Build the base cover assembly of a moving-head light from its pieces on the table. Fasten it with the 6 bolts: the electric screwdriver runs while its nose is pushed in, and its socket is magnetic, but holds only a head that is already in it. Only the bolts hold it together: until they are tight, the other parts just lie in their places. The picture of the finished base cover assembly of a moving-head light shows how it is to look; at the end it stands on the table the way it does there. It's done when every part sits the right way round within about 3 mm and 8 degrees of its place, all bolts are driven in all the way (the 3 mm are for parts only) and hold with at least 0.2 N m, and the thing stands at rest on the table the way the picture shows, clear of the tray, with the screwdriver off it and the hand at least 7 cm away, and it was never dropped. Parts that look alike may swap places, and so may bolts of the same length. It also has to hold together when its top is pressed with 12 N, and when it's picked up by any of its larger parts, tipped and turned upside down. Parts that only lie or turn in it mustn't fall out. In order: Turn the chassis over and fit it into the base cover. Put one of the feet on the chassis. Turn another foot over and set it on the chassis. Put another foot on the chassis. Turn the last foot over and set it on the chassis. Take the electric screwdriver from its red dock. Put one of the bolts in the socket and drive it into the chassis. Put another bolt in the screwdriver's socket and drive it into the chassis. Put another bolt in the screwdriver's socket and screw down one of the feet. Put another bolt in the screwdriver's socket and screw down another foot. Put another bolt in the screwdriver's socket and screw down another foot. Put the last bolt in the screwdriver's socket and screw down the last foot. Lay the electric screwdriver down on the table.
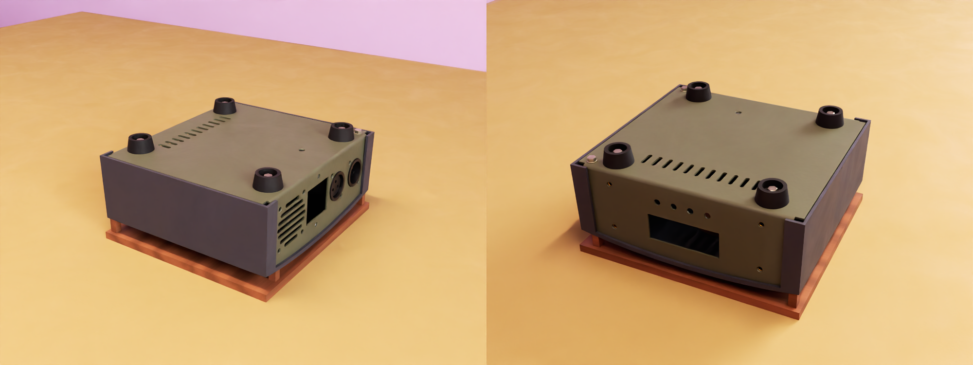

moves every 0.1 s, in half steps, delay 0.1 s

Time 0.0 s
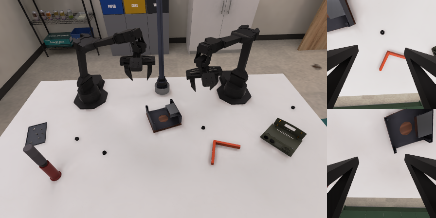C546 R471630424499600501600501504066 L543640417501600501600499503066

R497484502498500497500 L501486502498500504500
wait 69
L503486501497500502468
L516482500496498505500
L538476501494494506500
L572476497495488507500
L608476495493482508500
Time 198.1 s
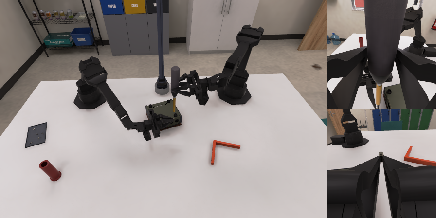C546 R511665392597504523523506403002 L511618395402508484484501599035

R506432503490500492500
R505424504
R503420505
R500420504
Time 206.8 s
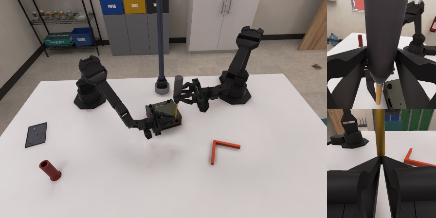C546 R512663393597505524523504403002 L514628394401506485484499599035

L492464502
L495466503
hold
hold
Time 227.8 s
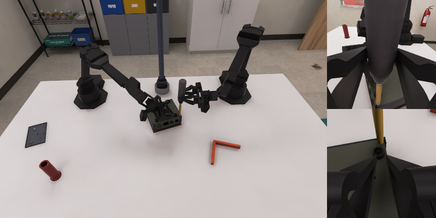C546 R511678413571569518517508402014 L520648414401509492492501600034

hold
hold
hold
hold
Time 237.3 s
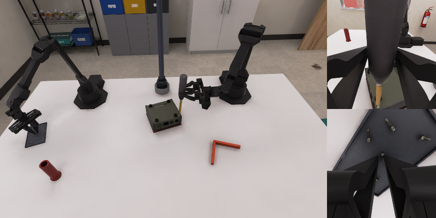C546 R324701399505600497449500414009 L520641414401507492492502600034

R501500497500500500497
hold
hold
hold
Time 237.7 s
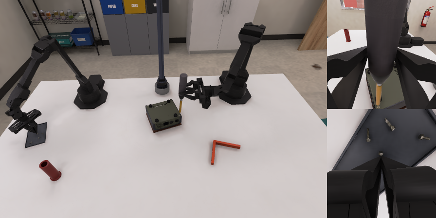C546 R324701399504600497449500414000 L520641414401508492492502600034

R497488495497500502500 L500484500498500504500
hold
hold
hold
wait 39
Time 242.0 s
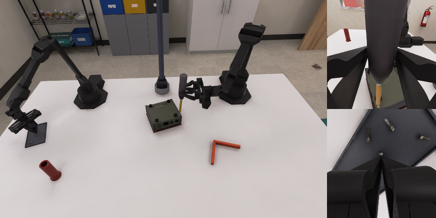C546 R324701399504600497449500414000 L520641414401508492492502600034

hold
hold
hold
hold
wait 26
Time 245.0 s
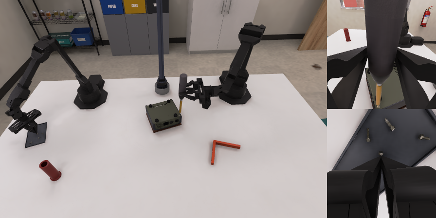C546 R324701399504600497449500414000 L520641414401508492492502600034

hold
hold
R495488496497500502514
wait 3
R497486495
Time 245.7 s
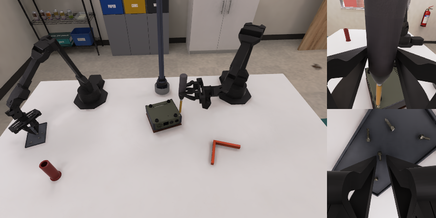C546 R324701399505600497449500414014 L520641414401508492492502600034

R493476492494500506500
R488462488492500507500
R488450488
R489440485
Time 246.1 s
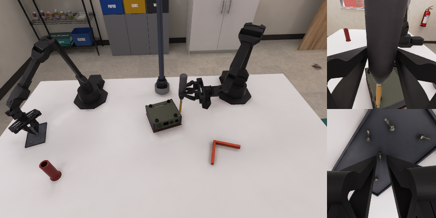C546 R324701399504600497449500414014 L520641414401508492492502600034

R489438485491500508500
R490442487
hold
R491458489
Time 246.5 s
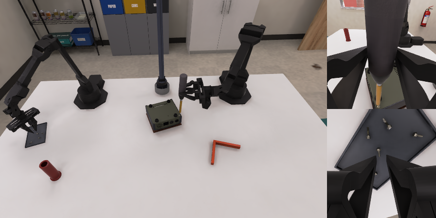C546 R323697399504600497449499414014 L520641414401508492492502600034

hold
hold
hold
hold
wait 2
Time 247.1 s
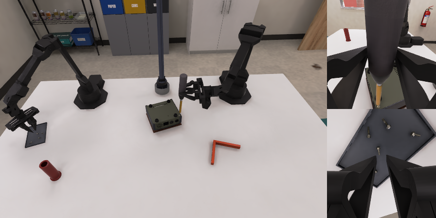C546 R323695399504600496449499414014 L520641414401508492492502600034

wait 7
R496482493495500503500
R500502500500500500500
R502516503
R503528505502500499500
R503532505
R502530503
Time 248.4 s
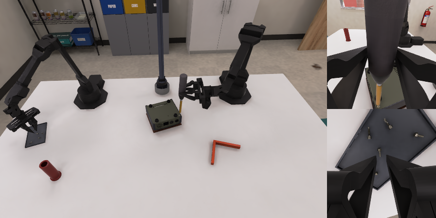C546 R324698399504600497449500414014 L520641414401508492492502600034

R501522502
R501516502
hold
hold
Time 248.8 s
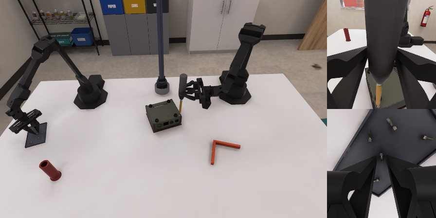C546 R324701400505600498449500414014 L520641414401508492492502600034

R499502498
R499502498497500499497
hold
R499500498498500501497
R499500498
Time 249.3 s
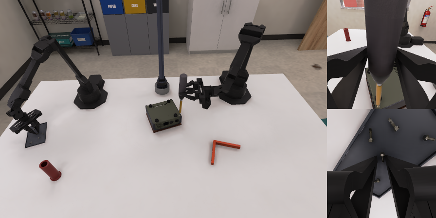C546 R324702400505600497449500414012 L520641414401508492492502600034

R499500498498500501497
hold
R498500497498500501497
hold
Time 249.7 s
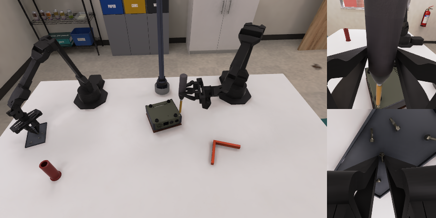C546 R324702400505600498449501414008 L520641414401508492492502600034

hold
hold
R497500495497500502497
hold
